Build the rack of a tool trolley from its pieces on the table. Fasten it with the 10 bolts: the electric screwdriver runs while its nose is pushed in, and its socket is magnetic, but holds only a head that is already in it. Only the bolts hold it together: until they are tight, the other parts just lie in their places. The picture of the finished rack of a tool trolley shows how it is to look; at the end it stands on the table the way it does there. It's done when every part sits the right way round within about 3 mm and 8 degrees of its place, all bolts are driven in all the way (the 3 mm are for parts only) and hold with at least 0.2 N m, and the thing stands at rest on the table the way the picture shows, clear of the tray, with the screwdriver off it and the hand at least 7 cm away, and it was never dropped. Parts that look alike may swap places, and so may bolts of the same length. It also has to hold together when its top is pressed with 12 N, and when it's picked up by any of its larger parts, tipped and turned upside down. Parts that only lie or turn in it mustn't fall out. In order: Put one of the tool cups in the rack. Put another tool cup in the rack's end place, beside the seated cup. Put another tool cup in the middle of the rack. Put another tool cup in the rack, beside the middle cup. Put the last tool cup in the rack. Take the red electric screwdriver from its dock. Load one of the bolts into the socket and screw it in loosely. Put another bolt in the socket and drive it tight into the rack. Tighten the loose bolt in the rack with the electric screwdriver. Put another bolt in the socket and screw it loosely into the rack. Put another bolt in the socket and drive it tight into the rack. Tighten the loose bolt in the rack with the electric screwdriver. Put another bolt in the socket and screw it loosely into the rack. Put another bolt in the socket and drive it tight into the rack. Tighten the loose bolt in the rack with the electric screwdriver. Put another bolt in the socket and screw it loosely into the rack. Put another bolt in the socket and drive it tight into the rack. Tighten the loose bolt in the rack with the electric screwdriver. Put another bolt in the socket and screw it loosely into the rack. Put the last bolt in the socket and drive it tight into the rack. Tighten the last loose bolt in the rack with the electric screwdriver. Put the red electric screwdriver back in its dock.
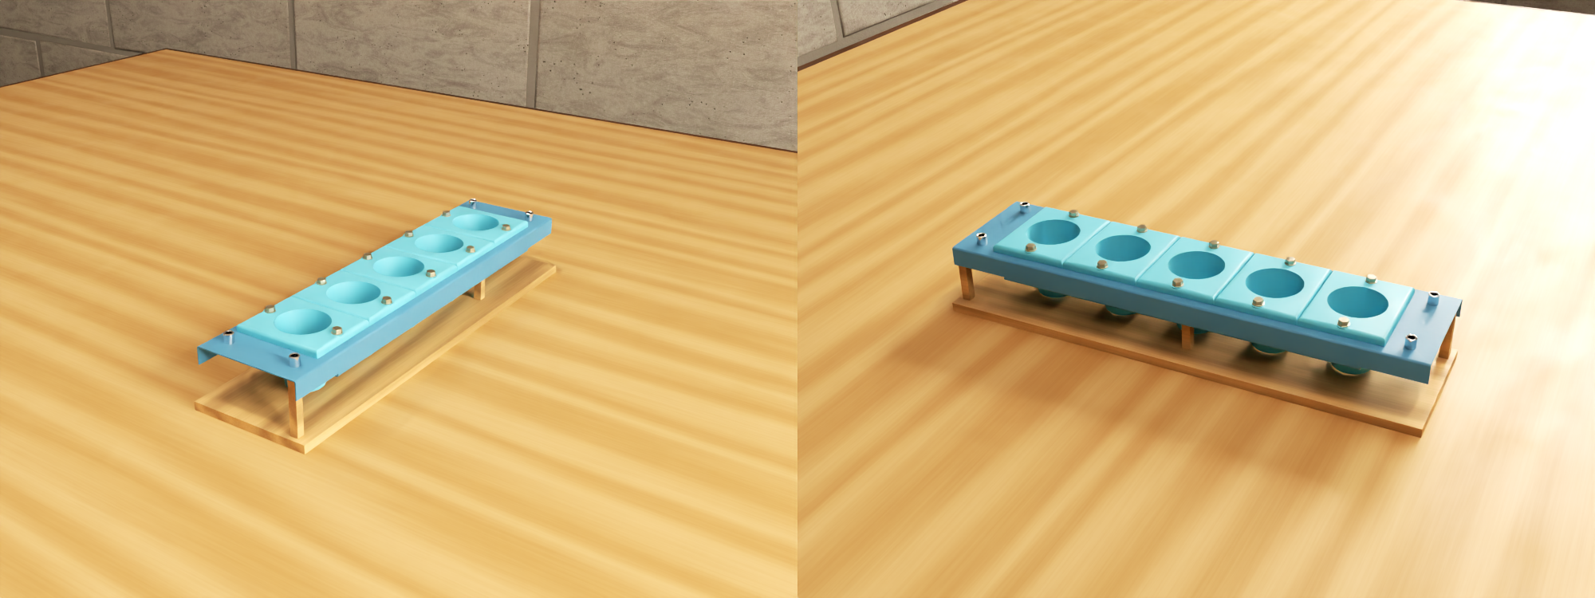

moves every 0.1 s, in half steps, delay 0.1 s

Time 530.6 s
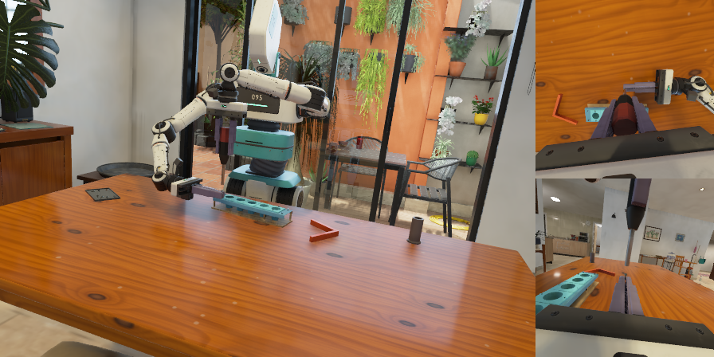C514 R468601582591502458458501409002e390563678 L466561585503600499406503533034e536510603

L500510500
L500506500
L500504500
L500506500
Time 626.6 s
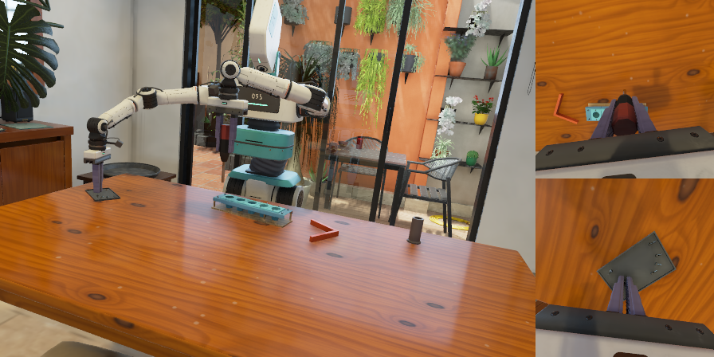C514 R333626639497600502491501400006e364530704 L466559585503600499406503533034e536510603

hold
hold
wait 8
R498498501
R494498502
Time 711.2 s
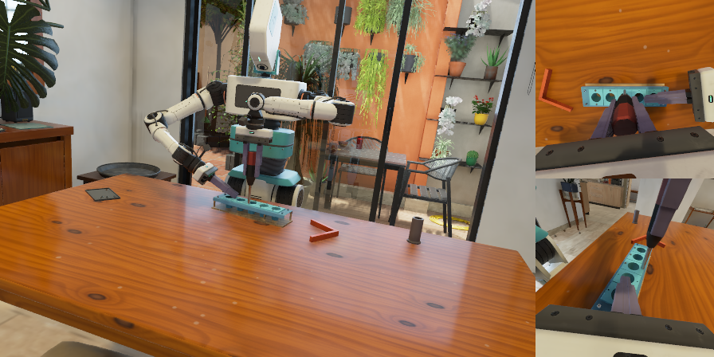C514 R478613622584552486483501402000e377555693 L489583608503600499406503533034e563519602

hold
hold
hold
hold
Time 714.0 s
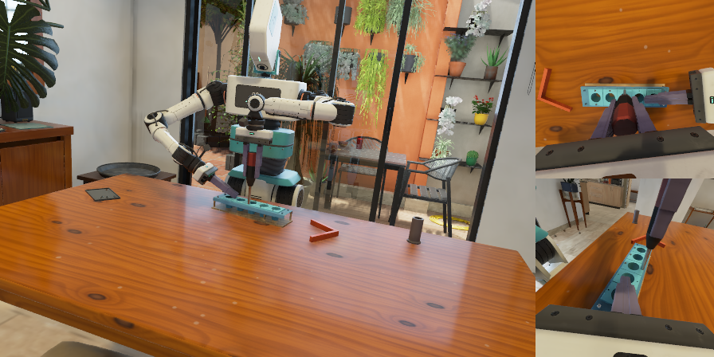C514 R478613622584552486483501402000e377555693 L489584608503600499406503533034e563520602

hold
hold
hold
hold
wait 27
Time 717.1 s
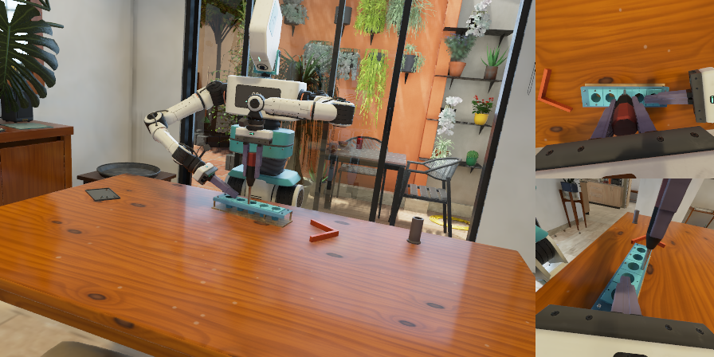C514 R478613622584552486483501402000e377555693 L489584608503600499406503533034e563520602

hold
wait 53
L500504500
L500496500
L500488500
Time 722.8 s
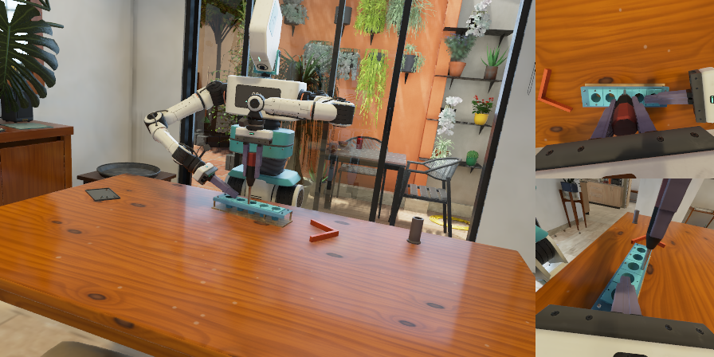C514 R478613622584552486483501402000e377555693 L489584608503600499406503533034e563520602

R498506501 L500478500
R498502501 L498462499
R498494501 L492456492
R498482501 L480452481
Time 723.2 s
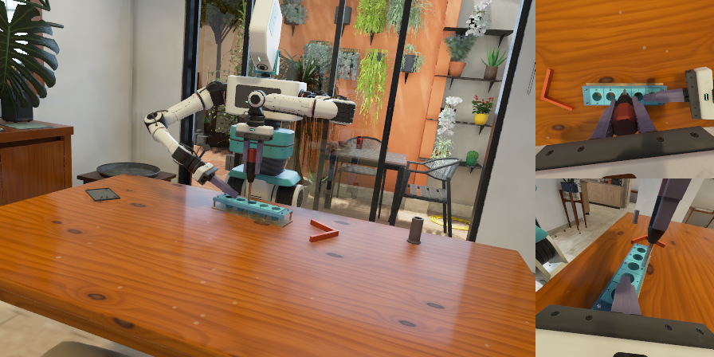C514 R478613622584552486483501402000e377555693 L489579608502600499406503533034e563518602

R496468499502502499500 L466448468
R487462499508506500500 L454452455
R473464499521514500514 L444458449
R454476498534526501510 L441460444
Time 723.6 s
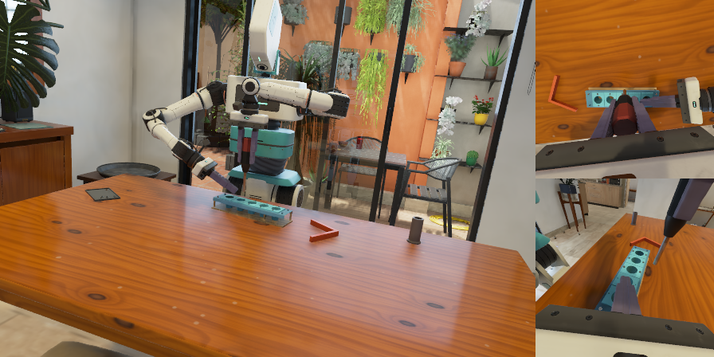C514 R476607622584553485480504402000e375552693 L482569602503600500406503533034e556513601

R435488499548536501500 L443460443
R417500500560548500500 L448464448
R406508499566556498500 L457472458
R401510496566560498500 L474480472
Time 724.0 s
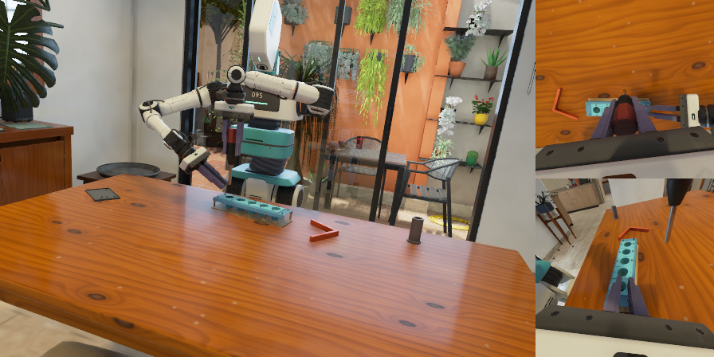C514 R462604622579559483455536418014e369543698 L470561590503600500406503533034e542508602

R401508494565562496500 L487488483
R404508498563564497500
R404510498559564496500e486462523
R406510499555564495500
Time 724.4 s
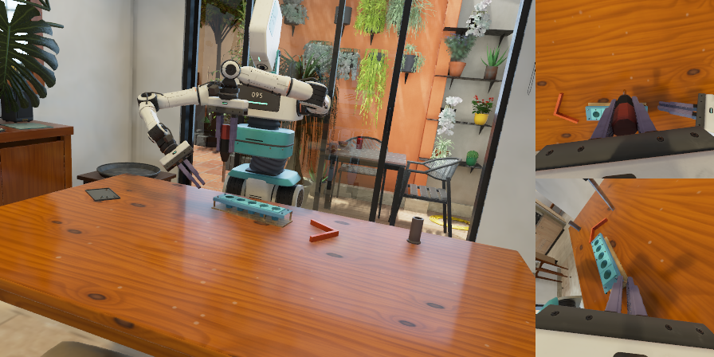C514 R440606623571567478430566473010e365534705 L466558585503600500406503533034e537506603

R408508499552564494500
R406508499552568494500
R402510500552572492500 L498498501
R400510499550574492500
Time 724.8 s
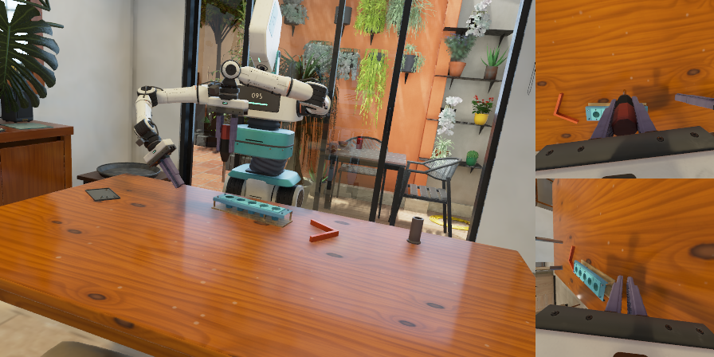C514 R420607624562573473436568536010e363528710 L466559585503600499406503533034e537507603

R400510499547576491500
R399508497543578490500
R402508498541578491500e498480507
R406508497537576490500
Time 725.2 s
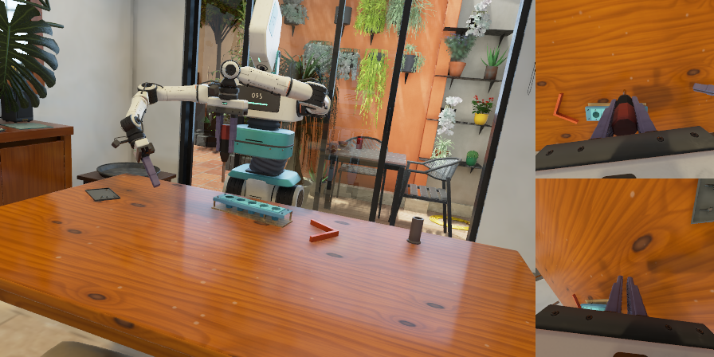C514 R399608623551580468477549584010e362525714 L466559585503600499406503533034e537507603

R408506497532576489500
R404508498532580489500
R400506499530582488500
R400508499527582486500
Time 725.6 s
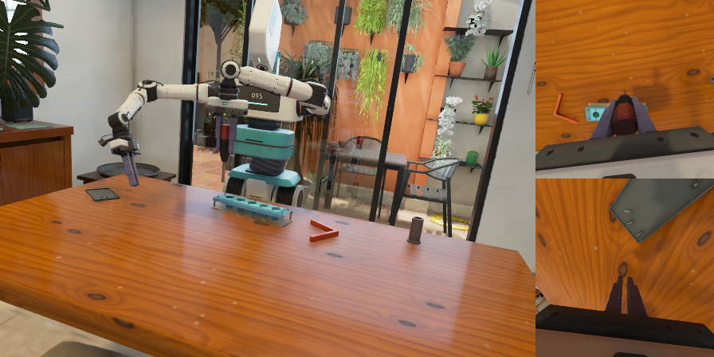C514 R379610621538585463535524591010e362522714 L466559586503600499406503533034e537507603

R409512501523576487500
R427518500518564491500
R448524500511546495500
R471528500505526496500
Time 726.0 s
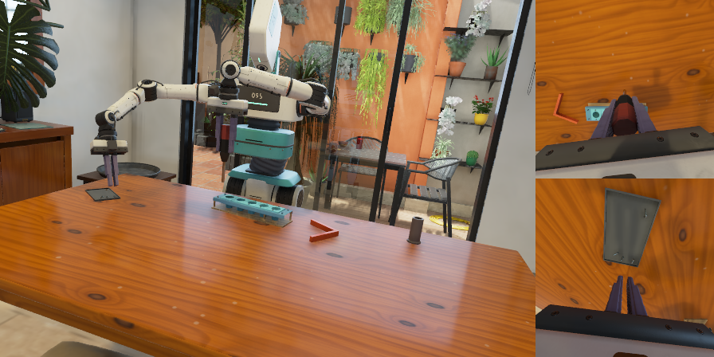C514 R359612620525589461580504559010e362522712 L466559586503600499406503533034e537507603

R487526499502512499500
R498520499
R501512502
R500504500
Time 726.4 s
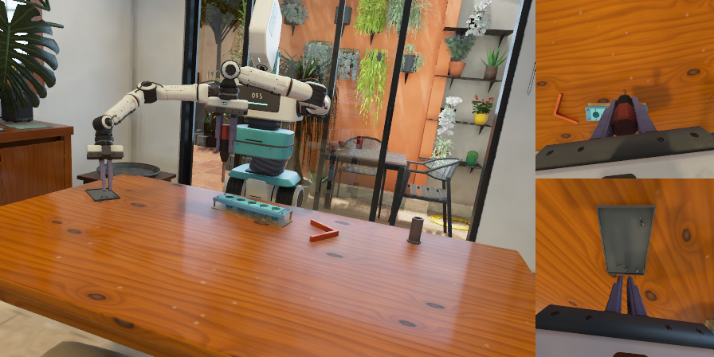C514 R355617619521589460587501549010e362524710 L466559585503600499406503533034e537507603

hold
hold
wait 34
R499502502
R499504502500502500500
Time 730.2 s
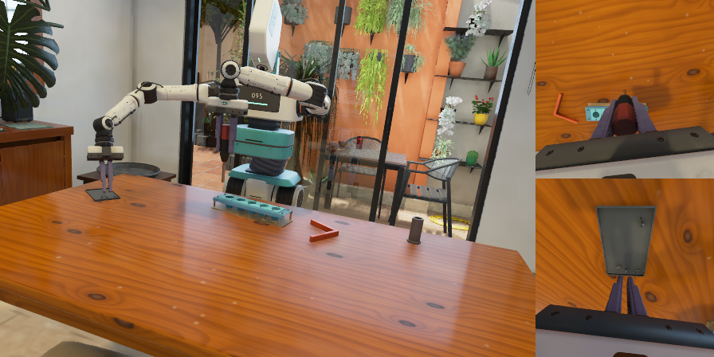C514 R355618619521589460587502549010e362524710 L466559585503600499406503533034e537507603

R497506505500504500500
R498508507500504500500
R498508507500504500500
R499510504500504500500
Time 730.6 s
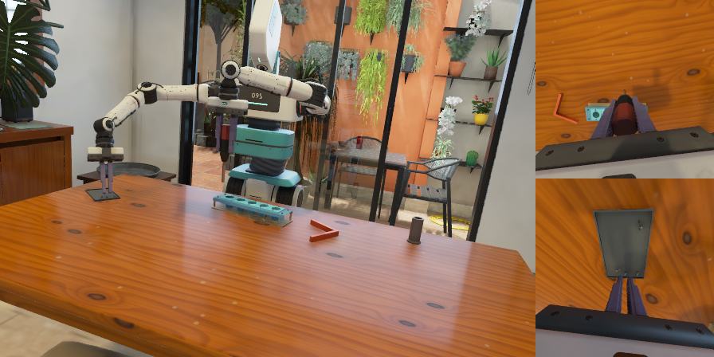C514 R354620620520589460588502547010e362524710 L466559586503600499406503533034e537507603

R499512502
R499510502500502500500
R500508500e502498493
R500508500
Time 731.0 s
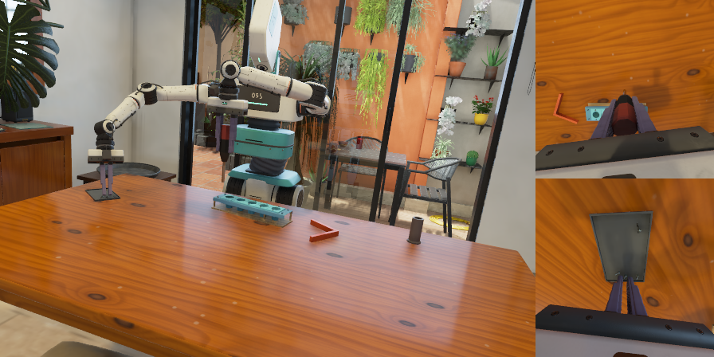C514 R354622621519589459589502545010e362525711 L466559585503600499406503533034e537507603

R500510500
R501510502
R498504501
R500504500
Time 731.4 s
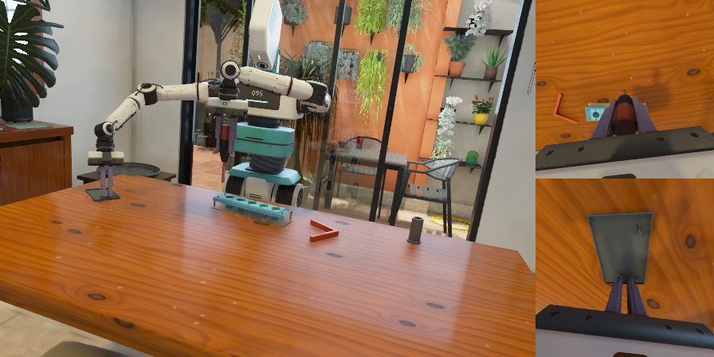C514 R354624621519589459589502545010e363525710 L466559585503600499406503533034e537506603

hold
R500504500
R500504500500500500497 L500498500
R500504500500500500506
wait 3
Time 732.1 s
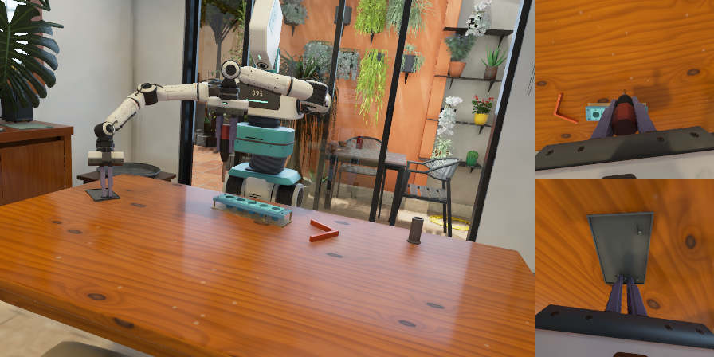C514 R354624621519589459589502545010e363525709 L466559586503600499406503533034e537506603

R500504500500500500506
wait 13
R500500500
R500494500
R498488507
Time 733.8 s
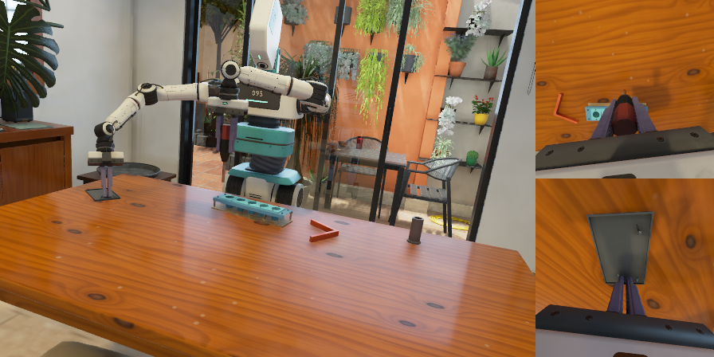C514 R354624621519589459589502545006e363525709 L466559586503600499406503533034e537506603

R496486516
R493490527
R491496536
R491502536
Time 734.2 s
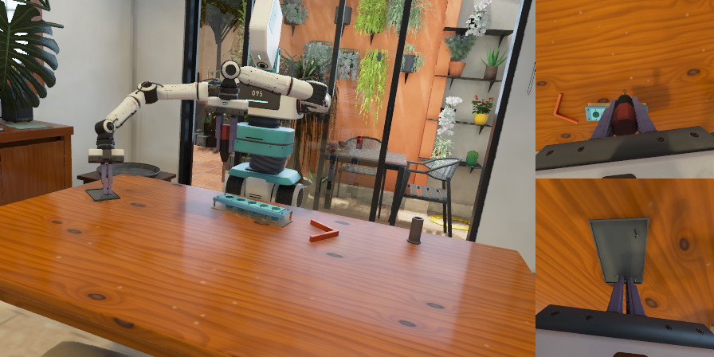C514 R353621624519589459589502545006e362524713 L466559586503600499406503533034e537506603

R492506529
R497508518
R500510506
R501508502
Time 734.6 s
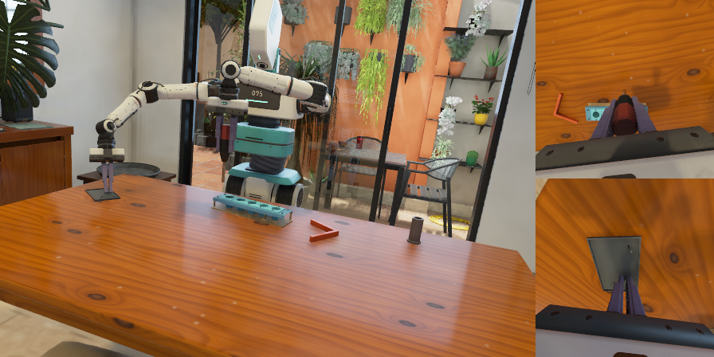C514 R351622630519589459589502545006e362523718 L466559586503600499406503533034e537506603

R500506500502500499514
R500502500500500500506
hold
R499500502500500500500
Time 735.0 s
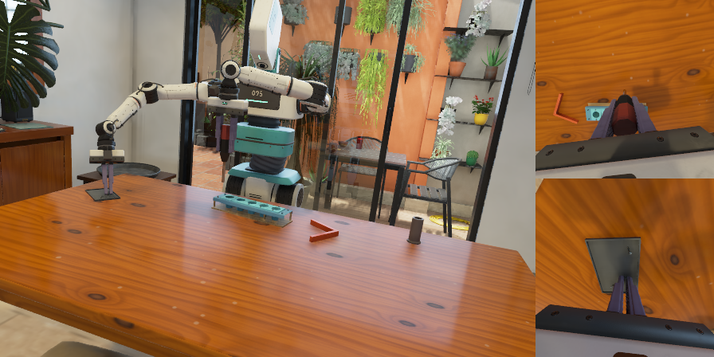C514 R351624630519589459589501545006e362524717 L466559585503600499406503533034e537506603

R500500500
hold
hold
hold
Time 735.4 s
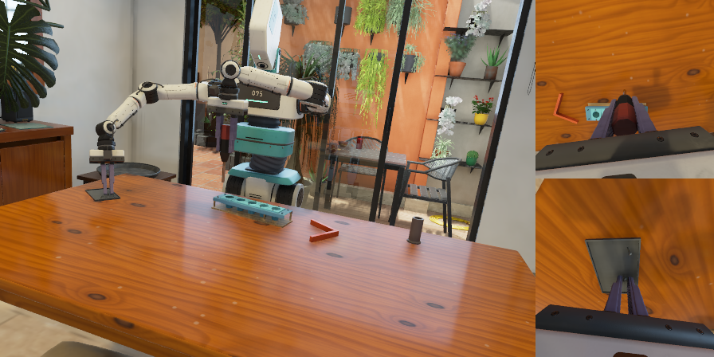C514 R351624630519589459589501545012e362524717 L466559586503600499406503533034e537506603

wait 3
R500500500502500501500
R500498500507502502500
R501500498516506504500
R501502496525510509500
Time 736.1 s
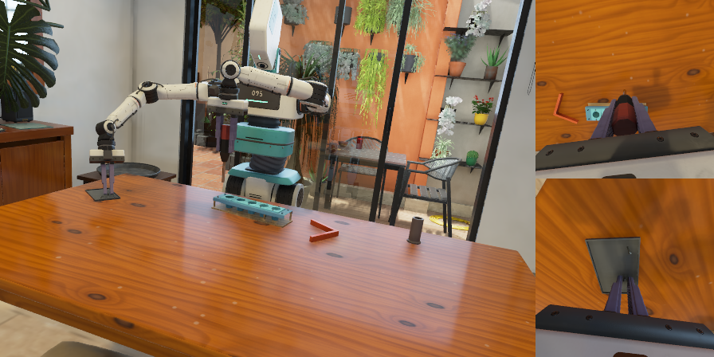C514 R351624630518591463590501544012e362524717 L466559586503600499406503533034e537506603

R502504493532512512500
R500504494533514514500
R499504496531514514500
R501504496529514515500
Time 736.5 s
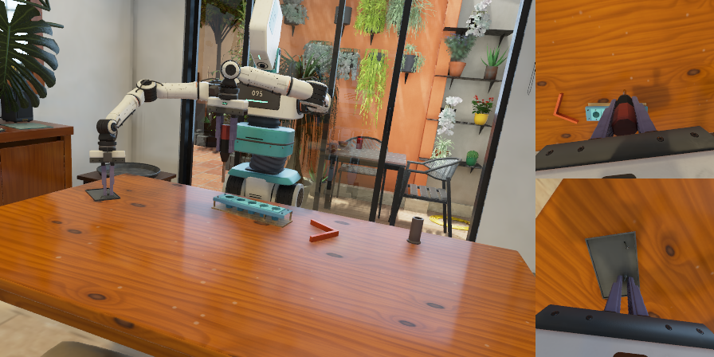C514 R351625629506598484594500535012e363521705 L466559585503600499406503533034e537506603

R501504496522510511500
R499504498512504505500
hold
R501504502
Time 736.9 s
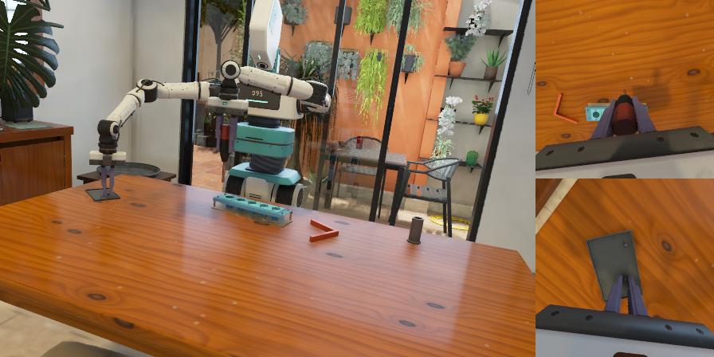C514 R351626628500600497596501529012e366521694 L466559585503600499406503533034e537506603

R501504502500500500488
hold
hold
hold
hold
